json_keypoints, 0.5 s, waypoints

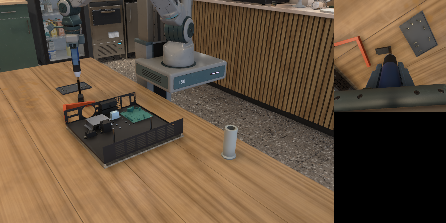R -121 -427 931, 0 0 -100, -89 45 0, 33. Base. Camera 1146 -868 1304, -72 54 -43, 59 81 0
{"arm": {"points": [-121.1, -426.5, 1051.1, -97.9, -438.7, 931.1, -145.0, -415.2, 931.2]}, "base": [0.0, 0.0, 0.000]}

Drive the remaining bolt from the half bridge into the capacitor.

{"arm": {"points": [-119.8, -425.0, 1051.1, -99.9, -431.6, 931.1, -140.6, -419.0, 931.2]}}
